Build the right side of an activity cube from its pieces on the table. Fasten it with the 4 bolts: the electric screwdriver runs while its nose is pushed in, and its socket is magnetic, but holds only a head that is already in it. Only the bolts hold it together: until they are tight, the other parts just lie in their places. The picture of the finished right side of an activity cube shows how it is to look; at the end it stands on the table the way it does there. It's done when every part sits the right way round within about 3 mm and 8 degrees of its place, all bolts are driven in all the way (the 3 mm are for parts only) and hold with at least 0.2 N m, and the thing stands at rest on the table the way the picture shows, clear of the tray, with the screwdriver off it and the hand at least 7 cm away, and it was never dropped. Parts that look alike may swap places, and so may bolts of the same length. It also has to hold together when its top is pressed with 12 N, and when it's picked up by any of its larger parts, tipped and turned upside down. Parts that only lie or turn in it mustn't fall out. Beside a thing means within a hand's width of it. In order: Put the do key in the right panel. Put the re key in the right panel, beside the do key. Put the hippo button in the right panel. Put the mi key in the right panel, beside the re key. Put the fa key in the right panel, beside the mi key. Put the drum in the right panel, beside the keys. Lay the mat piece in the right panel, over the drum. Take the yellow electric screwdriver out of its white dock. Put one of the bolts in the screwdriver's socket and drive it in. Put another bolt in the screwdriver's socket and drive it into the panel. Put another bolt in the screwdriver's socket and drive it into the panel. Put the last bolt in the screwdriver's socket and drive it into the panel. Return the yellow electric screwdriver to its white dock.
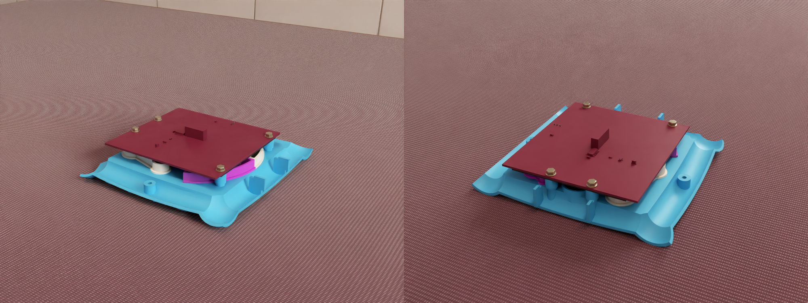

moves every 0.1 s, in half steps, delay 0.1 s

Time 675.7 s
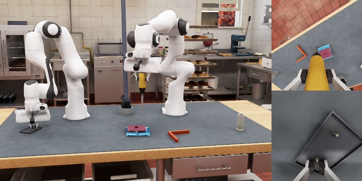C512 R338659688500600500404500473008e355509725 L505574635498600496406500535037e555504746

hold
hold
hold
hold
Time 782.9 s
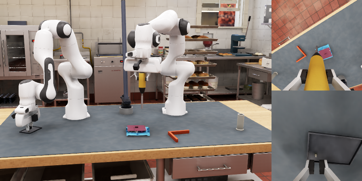C512 R337655672500600501522499597010e371508713 L505574636498600495407500536037e557503746

R500512498
R500508500
hold
hold
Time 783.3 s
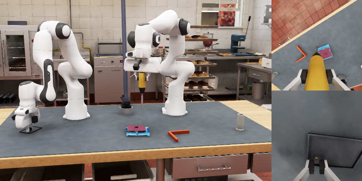C512 R337657671500600501522499597010e370509711 L505574636498600495407500536037e557503746

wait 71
R500502500
hold
R500502500
R500502500
R500504500
hold
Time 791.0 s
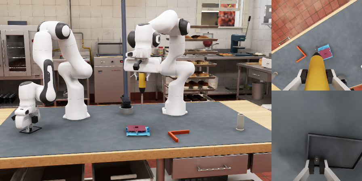C512 R337658671500600501522499597010e370510710 L505574636498600495407500536037e557503746

R500502500
hold
R500502500
hold
R500502500
R500502500
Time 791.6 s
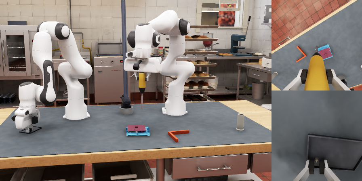C512 R337659671500600501522499597010e369510710 L505574636498600495407500536037e557503746

hold
hold
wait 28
R500500500500500500497
R500500500500500500507
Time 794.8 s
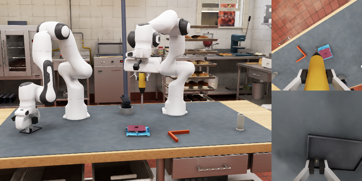C512 R337659671500600501522499597010e369510710 L505574636498600495407500536037e557503746

R500500500500500500497
hold
hold
hold
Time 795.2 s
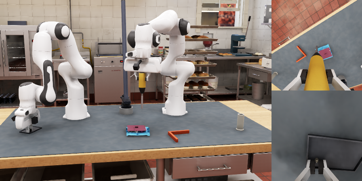C512 R337659671500600501522499597006e369510710 L505574636498600495407500536037e557503746

R500500502
R499500504
R495498505
R493498506
R493500506
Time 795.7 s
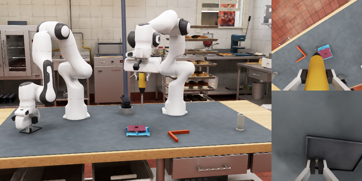C512 R336659672500600501522499597006e369510710 L505574636498600495407500536037e557503746

hold
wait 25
R500500500500500500505
R500500500500500500504
hold
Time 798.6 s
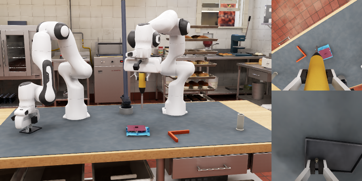C512 R336659673500600501522499597006e368510710 L505574636498600495407500536037e557503746

R502500500
R504500499
R504500499
R504500499
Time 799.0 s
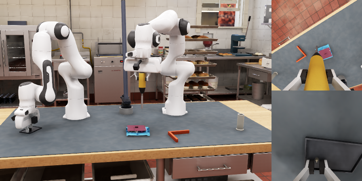C512 R336659673500600501522499597010e369510710 L505574636498600495407500536037e557503746

R504502499
hold
hold
R500500498
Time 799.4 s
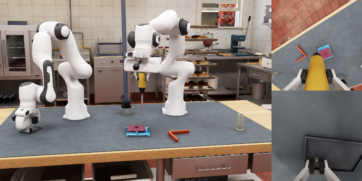C512 R337659673500600501522499597010e369510710 L505574636498600495407500536037e557503746

hold
hold
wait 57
R500500500500500500490
hold
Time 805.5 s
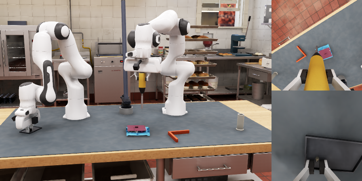C512 R337659672500600501522499597010e369510710 L505574636498600495407500536037e557503746

hold
hold
hold
hold
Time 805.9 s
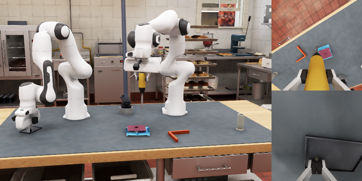C512 R337659672500600501522499597002e369510710 L505574636498600495407500536037e557503746

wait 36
R500496500
R502480500
R507460496
R527446482499494496500e531464548
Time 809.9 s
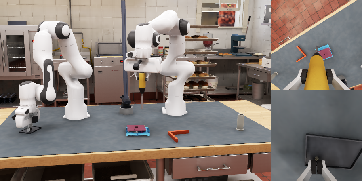C512 R337656672500600501523499597002e370509711 L505574636498600495407500536037e557503746

R546440469501486494500
R554448465502476491500
R555460469503468487500
R552470474502464483500
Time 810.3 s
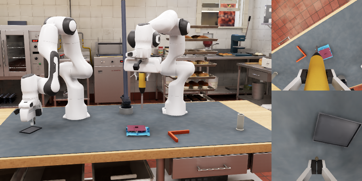C512 R346645666504600502510498600002e377502721 L504574636498600495407500536037e557503746

R548472477500464484500
R547476479498466484500
R546478477498466484500
R546480477498466484500
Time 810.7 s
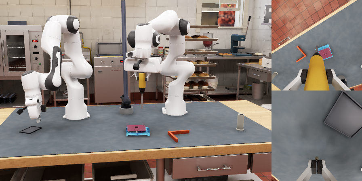C512 R357639661515599504483498598002e380500725 L505574636498600495407500536037e557503746

R548480477496466484500
R548480479494466483500
R549482481494466483500
R549484481494466483500
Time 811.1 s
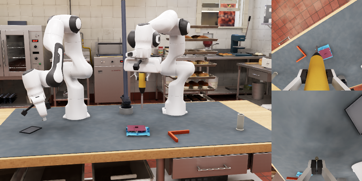C512 R367635656525597506458505591002e383499726 L505574636498600495407500536037e557503746

R551482480494466483500
R551484480494468483500
R551484480492468481500
R551488482492468481500
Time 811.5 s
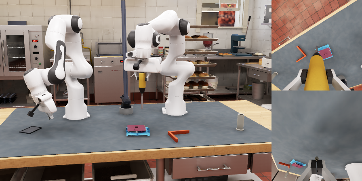C512 R378632652535593509438516577002e384499726 L505574636498600495407500536037e557503746

R549488483490468482500
R551488482490470482500
R551484482488470482500
R552486484488470482500
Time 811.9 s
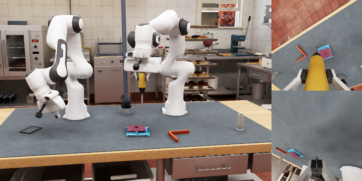C512 R389629648545589512424531558002e385500724 L505574636498600495407500536037e557503746

R550486485485470481500
R550488485485470481500
R554490486485472481500
R554492486485472481500
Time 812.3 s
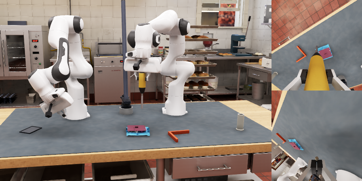C512 R400626645554583514419546535002e386500723 L505574636498600495407500536037e557503746

R552490486483472481500
R552490486483474481500
R554492486483474479500
R555492488481474480500
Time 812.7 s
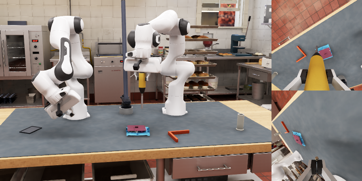C512 R412624642562577516421561512002e387502720 L505574636498600495407500536037e557503746

R555492488481476480500
R555494490479476480500
R555496490479476480500
R554496492479476478500
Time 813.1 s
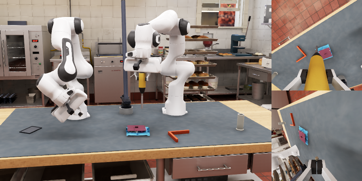C512 R424623639569570518432572486002e387503716 L505574636498600495407500536037e557503746

R552494492479478478500
R552496492477480479500
R553496490477480481500
R553496490477480481500e493514477
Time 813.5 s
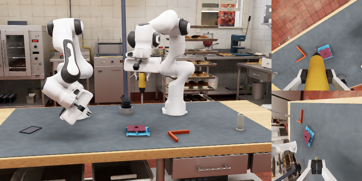C512 R435622637577561519448577463002e387505712 L505574636498600495407500536037e557503746

R553496490477480479500
R553498490474482477500
R554498492474482477500
R554498496475482479500
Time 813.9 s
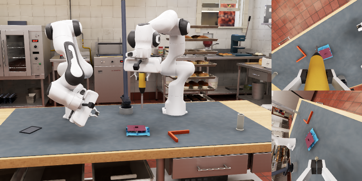C512 R447621635583553520467575442002e386509707 L505574636498600495407500536037e557503746

R555500498475484479500
R557500497474486477500
R556498495474486477500
R554498496473486480500
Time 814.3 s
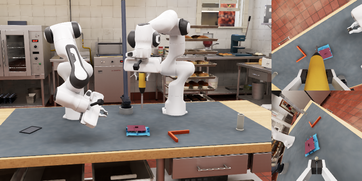C512 R459621634588543522487565425002e386513701 L505574636498600495407500536037e557503746

R552498496473488480500
R551500499472488478500
R553502498472490478500
R555504500472490478500
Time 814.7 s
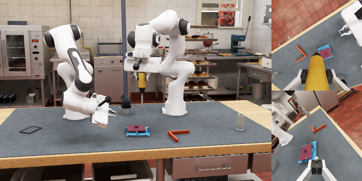C512 R471621633591533523504548413002e386517696 L505574636498600495407500536037e557503746

R556502502472490478500
R554504502470492478500
R556504504470494476500
R559508505472494478500
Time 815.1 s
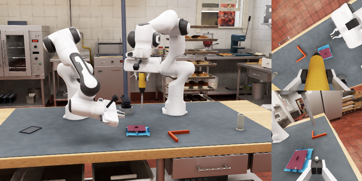C512 R483621633594523523517526405002e387523690 L505574636498600495407500536037e557503746

R562508504472494478500
R572508508475496481500
R578508511482498486500
R567506514490500492500
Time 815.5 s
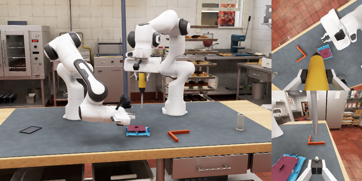C512 R497623635596513524524503403002e389531684 L505574636498600495407500536037e557503746

R545504510
R522500505
R507500503
hold
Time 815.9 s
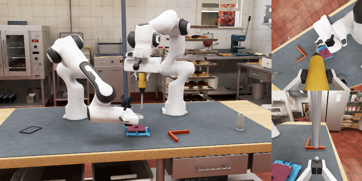C512 R506624636596512524524500403002e393535682 L505574636498600495407500536037e557503746

R500500500
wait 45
R498490500 L500498500500506500500
R498476500 L500498500500512500500
R496468501498500502500 L500498500500516500500
R496472501 L500498500500516500500
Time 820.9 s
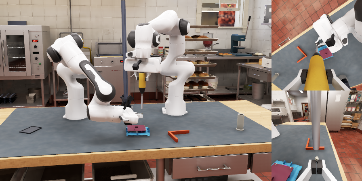C512 R505621636597512523523500403002e393533683 L505574636497600495408500540037e557503746

R498480500 L500496500500510500500
R500492500500498500500
R500498502 L500498500
R500500500
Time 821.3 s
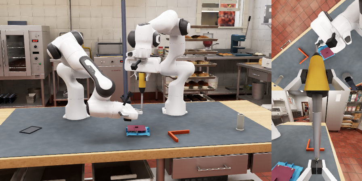C512 R505617637596513524524500403002e393530685 L504574636497600495412500547037e557503746

hold
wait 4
R500498500
R500494500
R500492500
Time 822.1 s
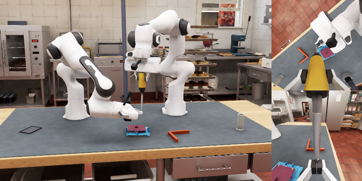C512 R505617637596513524524500403002e393530685 L504574636497600495412500547037e557503746

R500492500
R500494500
R502494500
R504496501
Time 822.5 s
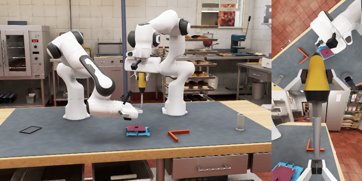C512 R505616637596513524524500403002e393529685 L504574636497600495412500547037e557503746

R504498501500498502500
R502498500499500504500
R500498498499500504500
R500496500499500504500
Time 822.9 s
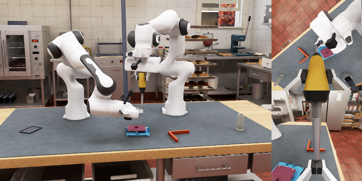C512 R505616637596515524525500403002e393529686 L505574636498600495412500547037e557503746

R498496500497500507500
R498496500497500507500 L500502500500504502500
R498498498497500507500 L500502500500508502500
R500498500499500504500 L500504500500512500500
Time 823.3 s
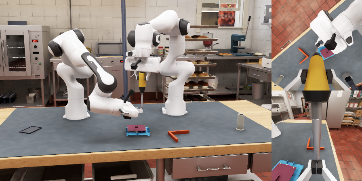C512 R505615636595520524524500403002e394527687 L504573636497600495412500548037e557503746

L500502500500512500500
L500502500500512500500
L502502500500514500500
L500504500500514500500
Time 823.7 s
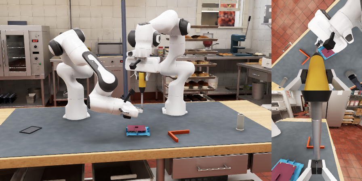C512 R505615636595522524524500403002e395526688 L504573636497600496417500555037e557503746

L502504498500512500500
L500504498500512500500
L500502500500514500500
L500502500500510500500
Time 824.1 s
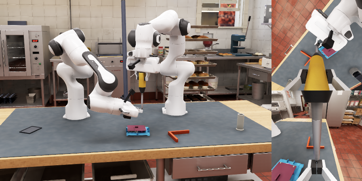C512 R505615636595522524524500403002e395526688 L504573636496600496423499563037e557504745

hold
hold
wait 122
R500498500500500500514
R500498500500500500507
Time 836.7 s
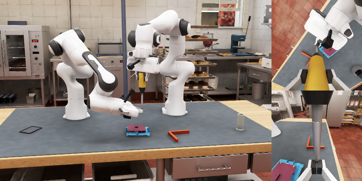C512 R505615636595522524524500403002e395526688 L504574636496600497426499567037e557504745

hold
hold
R498502500
R485510497
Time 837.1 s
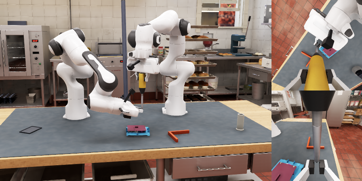C512 R505615636595522524524500403010e395526688 L504574636496600497426499567037e557504745

R465518491 L500496500
R455526492509500504500
R458524497523498509500 L498496502
R477522507530496514500 L491500516
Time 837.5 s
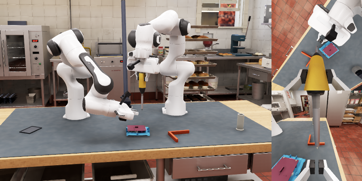C512 R498619635594523525525505403007e393526688 L505574636496600496425499567037e558504745

R492516512532496515500 L483506533
R504512516535496517500 L472516556
R505512513535498519503 L464526576
R505512515533498519503 L460534585
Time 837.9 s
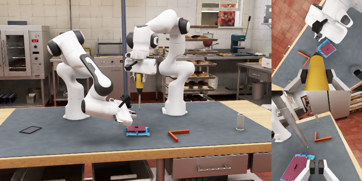C512 R496622638591526534525532409007e394527687 L500577645496600496426499567037e557502749

R508510519533498519503 L460542585
R505512515531498520497 L460548585
R505512515532498522500 L463552582
R504512516532498522500 L466560575
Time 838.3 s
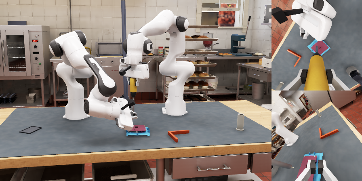C512 R498625641586529542519557420004e397528686 L492587663496600496425500566037e557499759

R504510518532498522500 L466568569
R504512516530500524500 L473572553
R505512515528500524500 L482574539
R504514516528500524500 L493564522
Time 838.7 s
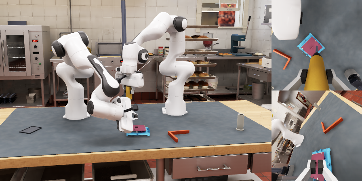C512 R499627645580533549507577437004e400529686 L485602676496600496425500567037e555498761

R502514518530500524500 L496548511
R502512516528500524500 L498524502
R499512515527500527495
R499512515527500527500
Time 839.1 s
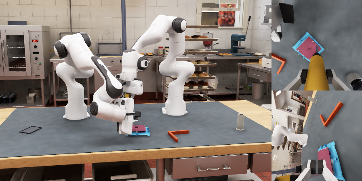C512 R499630648574535557492589455004e403530686 L485611679496600497425500567037e554500757

R497514515527500527500
R498514517527500527500
R500514516525502529500
R498514517523502530500
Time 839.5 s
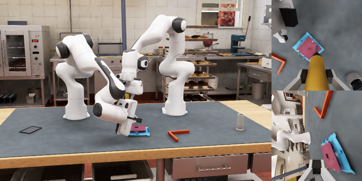C512 R498633652567538564472593475000e406531685 L485611679496600496425500567037e554500757

R497514515523502530500
R495514513523502530500
R497514515523500530500
R497514515522502532500
